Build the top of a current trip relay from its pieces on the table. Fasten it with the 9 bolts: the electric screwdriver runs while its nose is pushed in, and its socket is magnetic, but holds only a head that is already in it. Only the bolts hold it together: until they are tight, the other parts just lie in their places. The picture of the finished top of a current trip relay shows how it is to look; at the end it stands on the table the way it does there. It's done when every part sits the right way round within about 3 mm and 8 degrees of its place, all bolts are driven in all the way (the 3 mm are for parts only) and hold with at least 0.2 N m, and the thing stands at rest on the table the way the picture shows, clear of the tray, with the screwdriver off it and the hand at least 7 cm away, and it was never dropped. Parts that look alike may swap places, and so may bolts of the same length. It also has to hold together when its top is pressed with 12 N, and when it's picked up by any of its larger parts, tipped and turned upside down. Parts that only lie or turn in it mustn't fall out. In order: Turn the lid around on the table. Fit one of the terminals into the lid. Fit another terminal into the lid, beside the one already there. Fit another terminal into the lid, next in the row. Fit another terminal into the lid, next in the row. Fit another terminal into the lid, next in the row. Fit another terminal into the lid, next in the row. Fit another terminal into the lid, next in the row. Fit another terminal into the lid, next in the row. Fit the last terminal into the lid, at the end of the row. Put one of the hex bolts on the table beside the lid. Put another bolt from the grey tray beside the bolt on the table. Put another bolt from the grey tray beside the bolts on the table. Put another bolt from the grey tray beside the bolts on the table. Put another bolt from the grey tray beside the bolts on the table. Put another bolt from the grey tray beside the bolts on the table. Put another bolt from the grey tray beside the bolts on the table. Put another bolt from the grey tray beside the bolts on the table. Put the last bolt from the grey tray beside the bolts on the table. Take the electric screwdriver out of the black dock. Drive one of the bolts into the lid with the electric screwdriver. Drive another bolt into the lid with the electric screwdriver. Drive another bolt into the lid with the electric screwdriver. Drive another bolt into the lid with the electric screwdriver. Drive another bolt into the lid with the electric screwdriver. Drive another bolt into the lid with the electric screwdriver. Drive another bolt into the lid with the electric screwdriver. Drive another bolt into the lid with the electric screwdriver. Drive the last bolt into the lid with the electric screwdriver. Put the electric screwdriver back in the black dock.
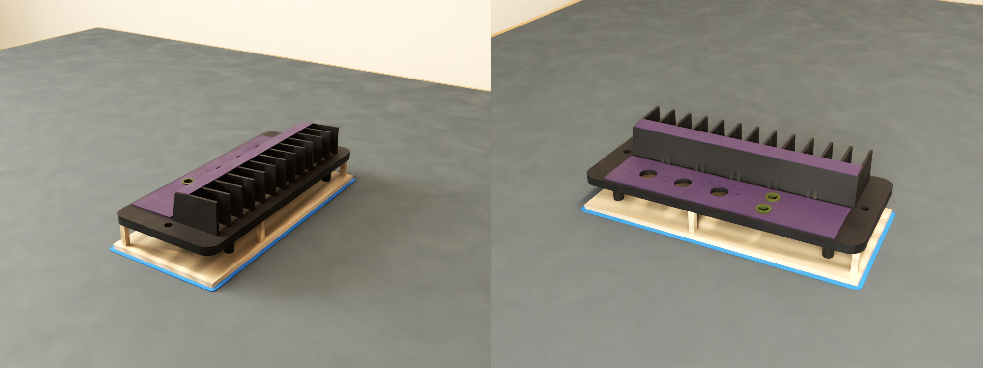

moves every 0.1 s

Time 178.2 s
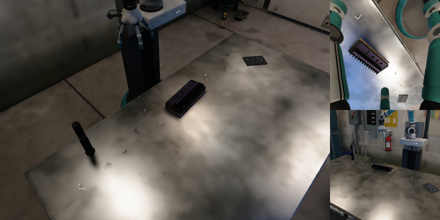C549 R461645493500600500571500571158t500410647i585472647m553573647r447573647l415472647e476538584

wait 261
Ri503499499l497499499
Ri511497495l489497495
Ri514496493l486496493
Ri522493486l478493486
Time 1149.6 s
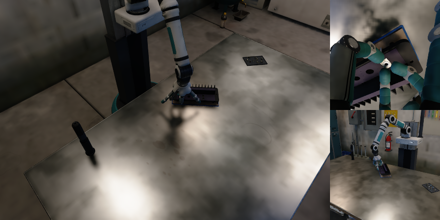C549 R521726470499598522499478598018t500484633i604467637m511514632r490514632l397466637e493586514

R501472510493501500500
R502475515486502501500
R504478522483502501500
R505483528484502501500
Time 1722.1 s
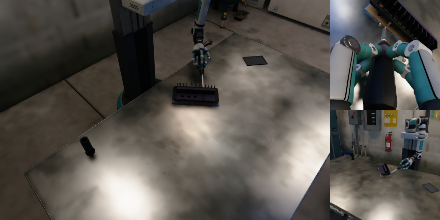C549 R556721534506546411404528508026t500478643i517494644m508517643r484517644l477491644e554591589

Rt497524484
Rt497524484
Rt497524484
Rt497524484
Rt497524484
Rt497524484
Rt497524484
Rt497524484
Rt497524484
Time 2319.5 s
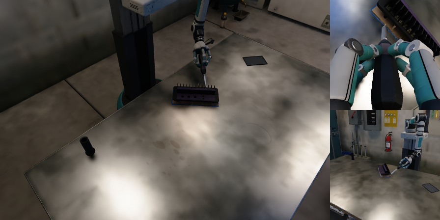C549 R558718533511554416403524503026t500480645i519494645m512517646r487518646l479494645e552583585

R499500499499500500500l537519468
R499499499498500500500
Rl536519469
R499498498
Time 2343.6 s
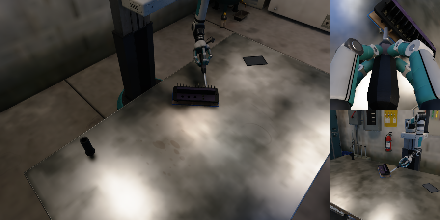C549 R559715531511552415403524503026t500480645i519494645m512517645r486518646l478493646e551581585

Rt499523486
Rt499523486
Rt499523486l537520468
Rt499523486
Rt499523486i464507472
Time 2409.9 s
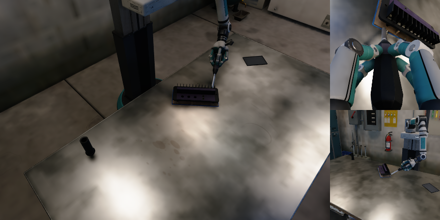C549 R580715529477553419412525541026t500480645i520494645m512518646r487518646l479494645e553588586

R500505497t497523485
R499505499t497523485
R498503500t497523485l536518468
R497501501t497523485
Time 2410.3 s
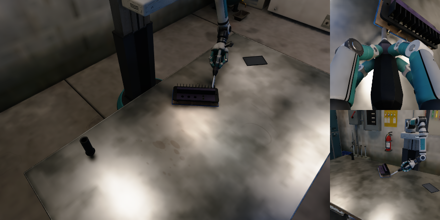C549 R580718529477553419412525541026t500480645i520494645m512518646r487518646l479494645e554591585

R496499502t497523485
R495498503t497523485l537519467
R496498503t497523485
R496498502t497523485
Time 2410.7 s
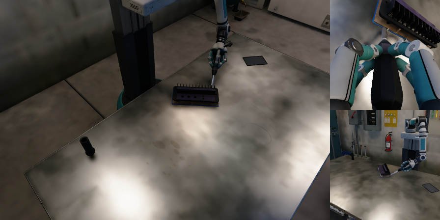C549 R579718530477553418412525541026t500480645i520494646m512518646r487518646l479494645e554590586

R496498502t497523485l536518468
R496498502t497523485
R497498502t497523485
R498498502t497523485l537519467
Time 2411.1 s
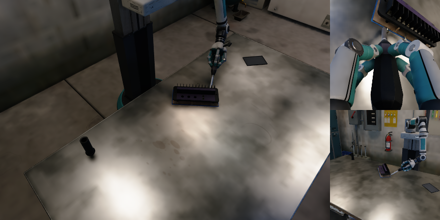C549 R578718530477553419412525541026t500480645i520494645m512518646r487518646l479494645e554590586

R498498502t497523485
Rt497523485
Rt497523485l536519468
Rt497523485
R500498500t497523485
R500497500t497523485
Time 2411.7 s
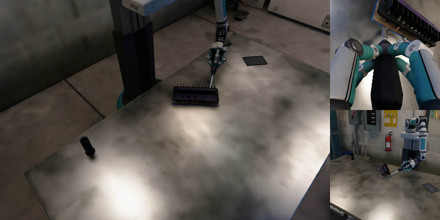C549 R578718531477553419412525541026t500480645i520494645m512518646r487518646l479494645e554590587

R501493501t497523485
R501490501t497523485
R500490500t497523485
R499493499t497523485m469471466
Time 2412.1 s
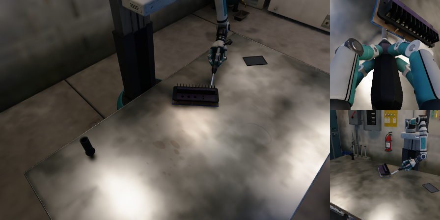C549 R578715531477553419412525541026t500480645i520494645m512518646r487518646l479494645e553587587

Rt497523485
Rt497523485l537518467
R499498501t497523485
Rt497523485
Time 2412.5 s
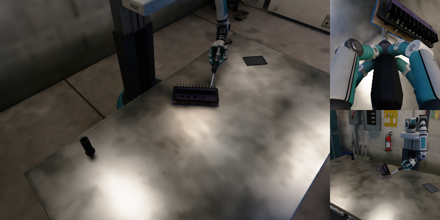C549 R579715531477553419412525541026t500480645i520494646m512518646r487518646l479494645e553587587

Rt497523485l537519467
R497498501500499500500t497523485
R492498505500497500500t497523485
R486498511500494500500t497523485l536518468
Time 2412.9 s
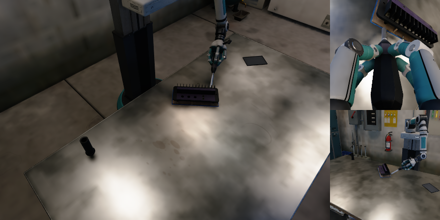C549 R577715532479553418411524539026t500480645i520494646m512518646r487518646l479494645e553586587

R482498515499492500500t497523485
R480498517499491500500t497523485
R482499515500492500500t497523485l537519467
R487499511500494500500t497523485
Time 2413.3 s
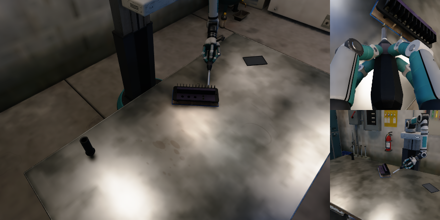C549 R570714539490553416407525527026t500480645i520494646m512518646r487518646l479494645e553582592

R493499505500497500500t497523485
Rt497523485l536518468
Rt497523485
Rt497523485l537519467
Rt497523485
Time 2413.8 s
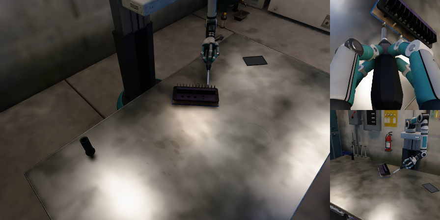C549 R569715539491553416406525525026t500480645i520494646m512518646r487518646l479494645e552582593

Rt497523485
Rt497523485l537518468
Rt497523485
Rt497523485
Rt497523485l537519467
Rt497523485
Rt497523485
Rt497523485
Rt497523485
Rt497523485l537518468
Rt497523485
Rt497523485
Rt497523485l537519467
Rt497523485
Rt497523485
Rt497523485l537518468
Rt497523485
Rt497523485
Rt497523485l537519467
Rt497523485
Rt497523485
Rt497523485l537518468
Rt497523485
Rt497523485
Rt497523485l537519467
Rt497523485
Rt497523485
Rt497523485l537518468
Rt497523485
Rt497523485
Rt497523485l537519467
Rt497523485
Rt497523485
Rt497523485l536518468
Rt497523485
Rt497523485l537518467
Rt497523485
Rt497523485
Rt497523485
R499499498t497523485
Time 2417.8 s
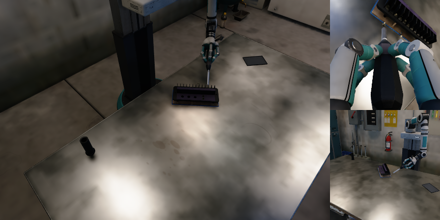C549 R569715539491553416406525525026t500480645i520494646m512518646r487518646l479494645e552582593

R501500495500501500500t497523485
R502501492499502500500t497523485
R502501491499502499500t497523485
R501501493t497523485
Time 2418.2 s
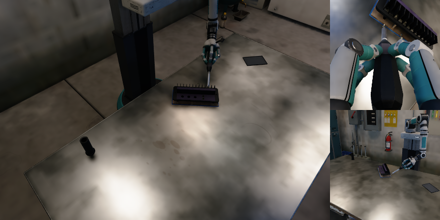C549 R570716536489552416407525527026t500480645i520494646m512518646r487518646l479494645e553584591

R500500495t497523485
R499500496t497523485
R499500497t497523485
Rt497523485
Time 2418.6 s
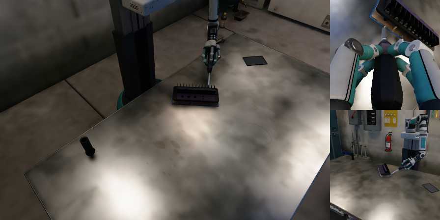C549 R571717534490552416407525527026t500480645i520494646m512518646r487518646l479494645e553584589

Rt497523485
Rt497523485
Rt497523485
Rt497523485
Rt497523485
Rt497523485
Rt497523485
Rt497523485
Rt497523485
Rt497523485
Rt497523485
Rt497523485
Rt497523485
Rt497523485l537519468
Rt497523485
Rt497523485
Rt497523485
Rt497523485
Rt497523485
Rt497523485
R498498500t497523485
R497499500t497523485
R497499499t497523485
R497499499t497523485
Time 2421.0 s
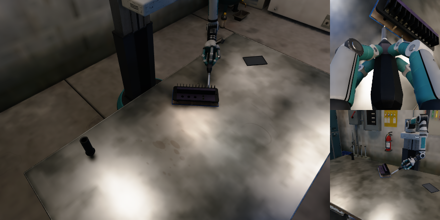C549 R570717534490552416407525527026t500480645i520494646m512518646r487518646l479494645e553585589

R498499499t497523485
Rt497523485
Rt497523485
Rt497523485
Rt497523485
Rt497523485
Rt497523485
Rt497523485
Rt497523485
Rt497523485
Rt497523485
Rt497523485
Rt497523485
Rt497523485
Rt497523485
Rt497523485
Rt497523485
Rt497523485
Rt497523485
Rt497523485
R499499500t497523485
Rt497523485
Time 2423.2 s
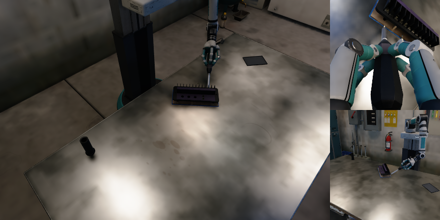C549 R570717534490552416407525527026t500480645i520494646m512518646r487518646l479494645e553585589

Rt497523485
R498499499t497523485
Rt497523485
Rt497523485
Rt497523485
Rt497523485r526466464
Rt497523485
Rt497523485
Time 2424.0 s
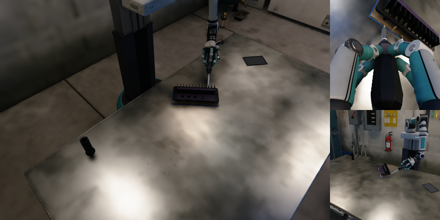C549 R570717533490552416407525527026t500480645i520494646m513518646r487518646l479494645e553585589

Rt497523485
Rt497523485
Rt497523485
Rt497523485
Rt497523485
Rt497523485
Rt497523485
Rt497523485
Rt497523485
Rt497523485
Rt497523485
Rt497523485
Rt497523485
Rt497523485
Rt497523485
R500499500t497523485
Rt497523485
R500500500t497523485
R499499499t497523485
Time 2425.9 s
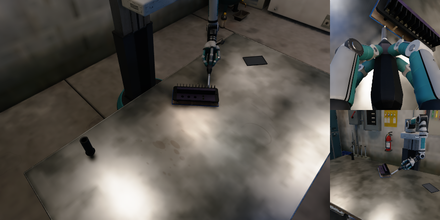C549 R570718533490552416407525527026t500480645i520494645m512518646r487518646l479494645e553586589

R499499499t497523485
Rt497523485
R499499499t497523485
R498499498t497523485
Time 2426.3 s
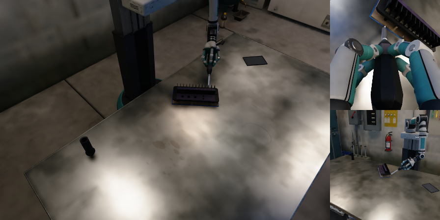C549 R570718533490552415407525527026t500480645i520494645m513518646r487518646l479494645e553586588

R498499498t497523485
Rt497523485l537518468
Rt497523485m468471465
Rt497523485
Rt497523485l537518467
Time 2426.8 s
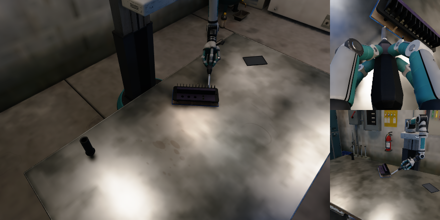C549 R570718533490552415407525527026t500480645i520494645m512518646r487518646l479494645e553586588

Rt497523485
Rt497523485l537518468
Rt497523485
Rt497523485
Rt497523486
Rt497523486
Rt497523485
Rt497523485
Rt497523485
Rt497523485
Rt497523485
Rt497523485
Rt497523485
Rt497523485
Rt497523485
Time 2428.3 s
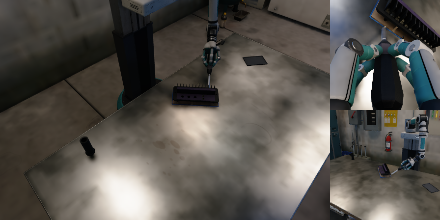C549 R570718533490552415407525527026t500480645i520494645m512518646r487518646l479494645e553586588

Rt497523485l536519468
Rt497523485
Rt497523485
Rt497523485
Rt497523485
Rt497523485
Rt497523485
Rt497523485
Rt497523485
Rt497523485
Rt497523485
Rt497523485
Rt497523485
Rt497523485
Rt497523485
Rt497523485
Rt497523485
Rt497523485
Rt497523485
Rt497523485
Rt497523485i469508478
Rt497523485
Rt497523485
Rt497523485
Rt497523485
Rt497523485
Rt497523485
Rt497523485
Rt497523485
Rt497523485
R498499498t497523485
Rt497523485
R497498497t497523485
R497497497t497523485
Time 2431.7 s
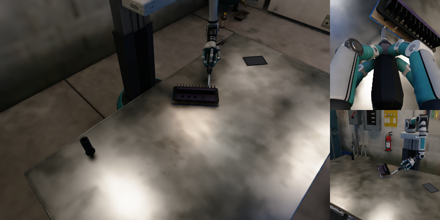C549 R570718532490552416407525527026t500480645i520494645m512518646r487518646l479494645e553586588

R497496497t497523485l536518469
R497496497t497523485
R497496497t497523485
R498497498t497523485i468507477
